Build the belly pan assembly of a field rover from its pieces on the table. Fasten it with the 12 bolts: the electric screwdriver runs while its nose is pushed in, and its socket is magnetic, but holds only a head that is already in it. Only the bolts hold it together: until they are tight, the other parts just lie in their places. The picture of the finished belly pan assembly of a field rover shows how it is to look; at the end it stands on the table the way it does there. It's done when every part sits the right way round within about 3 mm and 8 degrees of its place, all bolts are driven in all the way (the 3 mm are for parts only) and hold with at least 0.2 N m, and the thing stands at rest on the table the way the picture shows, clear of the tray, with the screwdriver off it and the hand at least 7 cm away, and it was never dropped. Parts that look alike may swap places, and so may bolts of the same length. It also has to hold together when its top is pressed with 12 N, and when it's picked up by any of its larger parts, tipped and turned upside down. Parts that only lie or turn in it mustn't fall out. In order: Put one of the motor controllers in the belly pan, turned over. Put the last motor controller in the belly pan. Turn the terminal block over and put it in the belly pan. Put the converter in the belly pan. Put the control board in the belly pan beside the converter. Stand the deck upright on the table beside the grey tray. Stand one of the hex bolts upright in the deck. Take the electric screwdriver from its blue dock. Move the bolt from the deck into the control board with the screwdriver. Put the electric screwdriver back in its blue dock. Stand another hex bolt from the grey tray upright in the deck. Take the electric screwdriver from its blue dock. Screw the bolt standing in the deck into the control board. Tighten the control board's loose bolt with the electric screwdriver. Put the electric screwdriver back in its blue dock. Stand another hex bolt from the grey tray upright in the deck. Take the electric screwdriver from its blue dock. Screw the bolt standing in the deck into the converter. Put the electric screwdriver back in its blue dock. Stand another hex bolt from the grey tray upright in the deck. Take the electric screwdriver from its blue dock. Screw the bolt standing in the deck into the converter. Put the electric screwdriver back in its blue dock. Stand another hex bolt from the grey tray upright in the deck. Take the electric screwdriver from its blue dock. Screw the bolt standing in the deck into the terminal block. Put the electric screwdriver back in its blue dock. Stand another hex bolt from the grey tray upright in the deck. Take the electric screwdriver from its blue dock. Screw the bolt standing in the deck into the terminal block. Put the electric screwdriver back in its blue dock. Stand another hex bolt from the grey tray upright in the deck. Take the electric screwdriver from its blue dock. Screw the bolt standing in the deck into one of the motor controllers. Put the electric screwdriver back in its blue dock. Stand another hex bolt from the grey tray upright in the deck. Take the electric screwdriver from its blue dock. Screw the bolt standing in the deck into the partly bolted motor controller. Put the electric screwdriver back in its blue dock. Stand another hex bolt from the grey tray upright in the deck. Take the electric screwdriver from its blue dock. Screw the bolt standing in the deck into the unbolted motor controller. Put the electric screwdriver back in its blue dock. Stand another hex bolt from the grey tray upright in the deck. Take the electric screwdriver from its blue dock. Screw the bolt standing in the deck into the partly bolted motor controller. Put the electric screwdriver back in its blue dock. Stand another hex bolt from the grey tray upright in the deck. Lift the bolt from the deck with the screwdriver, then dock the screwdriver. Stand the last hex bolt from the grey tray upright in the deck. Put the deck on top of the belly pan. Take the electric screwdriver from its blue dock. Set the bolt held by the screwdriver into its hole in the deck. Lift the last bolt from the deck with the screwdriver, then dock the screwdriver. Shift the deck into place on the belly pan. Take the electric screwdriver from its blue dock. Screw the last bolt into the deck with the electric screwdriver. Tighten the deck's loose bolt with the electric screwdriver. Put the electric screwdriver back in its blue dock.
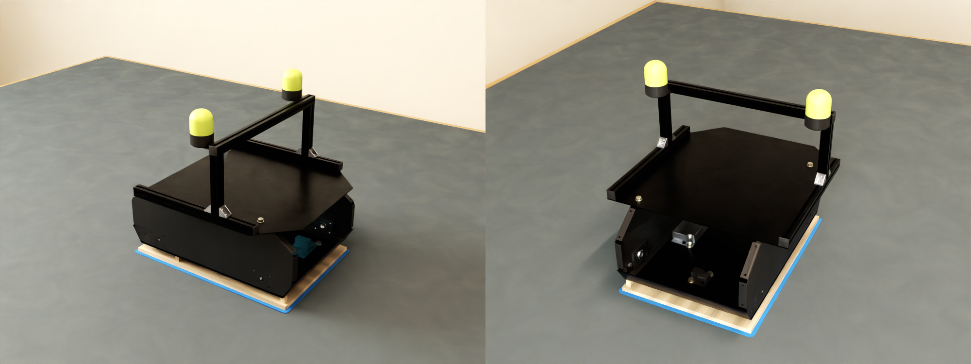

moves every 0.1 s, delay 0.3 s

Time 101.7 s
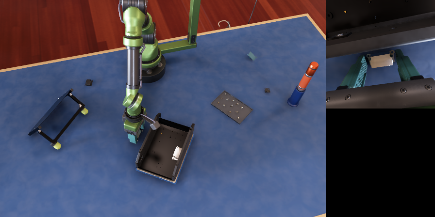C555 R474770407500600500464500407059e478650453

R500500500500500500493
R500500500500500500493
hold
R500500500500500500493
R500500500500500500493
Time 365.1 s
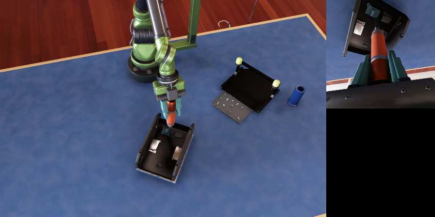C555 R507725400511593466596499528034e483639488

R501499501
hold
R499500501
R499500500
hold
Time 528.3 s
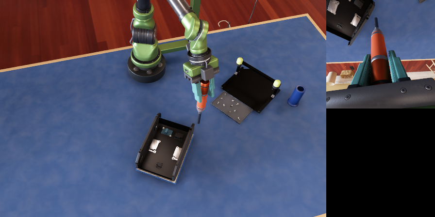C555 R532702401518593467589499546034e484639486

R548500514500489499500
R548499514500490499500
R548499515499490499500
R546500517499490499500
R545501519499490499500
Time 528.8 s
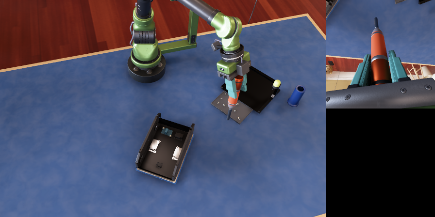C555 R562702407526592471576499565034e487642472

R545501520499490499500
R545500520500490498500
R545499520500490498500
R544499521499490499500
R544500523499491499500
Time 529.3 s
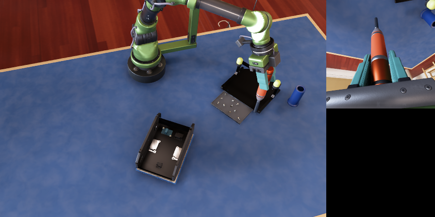C555 R585702415531592475564499577034e498648461

R542499526500491499500
R540498528500490499500
R540498528499490498500
R539499528499491498500
R535501528500492499500
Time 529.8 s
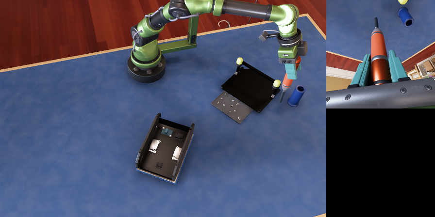C555 R612703429537591481547499588034e516657458

R530503526500492499500
R522510519500494499500
R514517511500497500500
R508522505500498501500e506510496
R505524502500499502500
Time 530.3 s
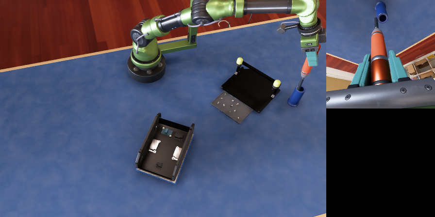C555 R632703444542590488532498595034e533668463

R505524499501500503500
R506523498502500504500
R506520498501500504500
R505517499501500503500
R502515499
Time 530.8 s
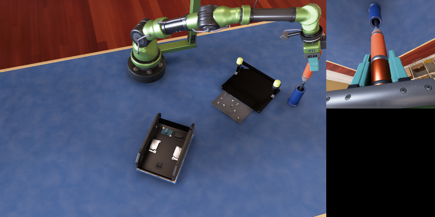C555 R637714447540591489528499596034e539674463

R500513499
R500511500
R500509500
R499507500
R499504500
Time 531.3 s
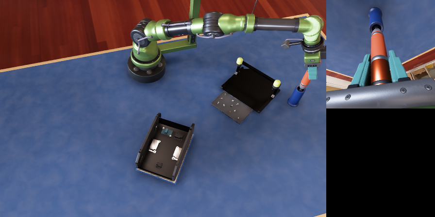C555 R640725446536593491528498596034e543681463

R500501500
hold
hold
R500500500500500500500
hold
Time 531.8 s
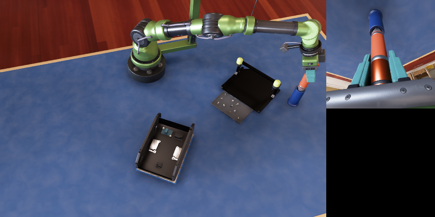C555 R639729446535593491528498596034e542681462

hold
R501500500500500500518
hold
hold
hold
hold
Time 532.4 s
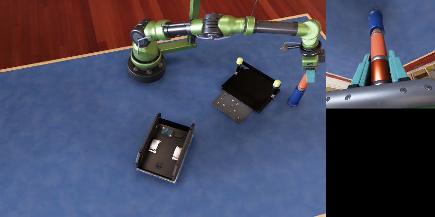C555 R639729446535593491528498596034e543681462

hold
R500495500
R500488500
R497479501
R492471502
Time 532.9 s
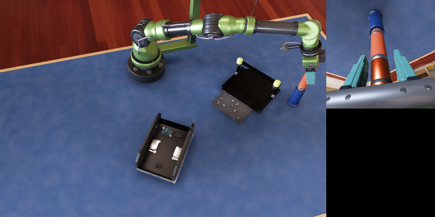C555 R640729446535593491528498596052e543681463

R489469503
R487473503
R490481503
R496491502
hold
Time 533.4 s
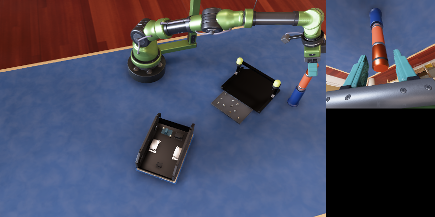C555 R637717447535593491528498596052e541677465

hold
hold
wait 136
R497502500500500500503
R492506500500499501500
R484512500501497503496
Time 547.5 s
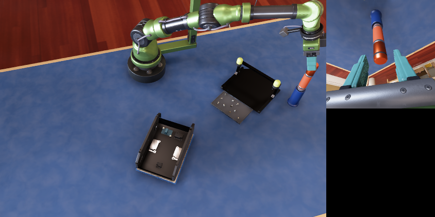C555 R634712448535593491528498596052e539673465

R474521500501496505500e477487482
R467526499501495505491
R463528499501494506500
R461530500501493507493
R461531500501493507500
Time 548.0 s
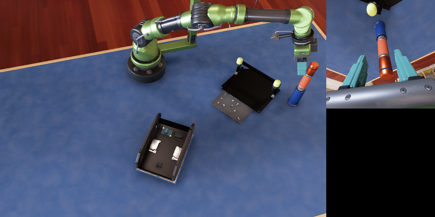C555 R625719448531595494524499597055e532669460

R461531500501493507500
R460532500501494507500
R460532500501494507495
R462531499501493507500
R462530499500493507497e487500491
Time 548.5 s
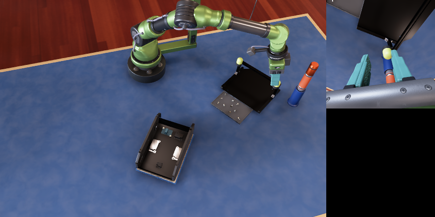C555 R606734448521598498512500599043e518662453

R461530499500494507500
R462530500500494507500
R465529500500494506500
R470524499499495505497
R478518499499496504500
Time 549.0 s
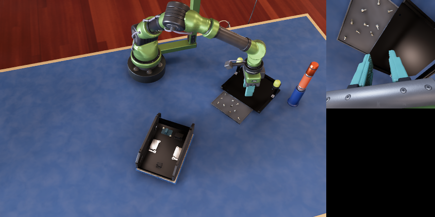C555 R582753447507600500499500600035e510660449

R487511500500497503500
R494505500
hold
hold
hold
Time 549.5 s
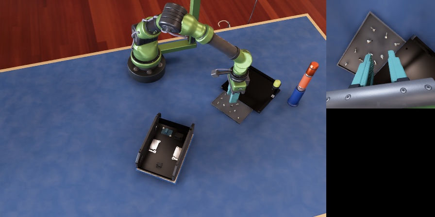C555 R570763447500600500491500600032e507660447

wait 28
R500500500500499500492
R501501500500493500500
R501502501500485500500
R502504501500474500500
R503505500500465500492
